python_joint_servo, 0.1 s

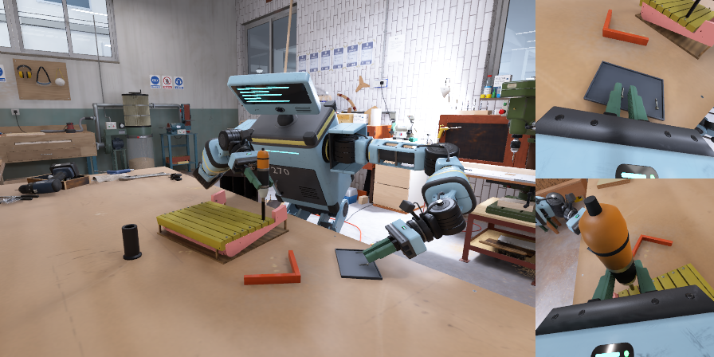R joints 103 -1 -52 89 -117 69 -2, 550 186 944, 22 80 -56, 96 -27 0, 35. L joints 114 89 -97 83 -22 56 -92, 512 498 792, 50 -70 -50, -81 -58 0, 13. Torso joints 268. Base. Camera 1240 719 1153, -78 -59 -22, -60 80 0
right.servo_j([1.805, -0.021, -0.902, 1.545, -2.042, 1.197, -0.029])
right.gripper.move(0.035)
left.servo_j([1.997, 1.553, -1.701, 1.456, -0.390, 0.969, -1.613])
left.gripper.move(0.013)
torso.move(0.268)
base.move(0.000, 0.000, 0.000)

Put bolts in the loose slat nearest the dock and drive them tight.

right.servo_j([1.871, 0.024, -0.988, 1.544, -1.974, 1.124, 0.011])
right.gripper.move(0.000)
left.servo_j([1.998, 1.554, -1.701, 1.457, -0.390, 0.970, -1.611])
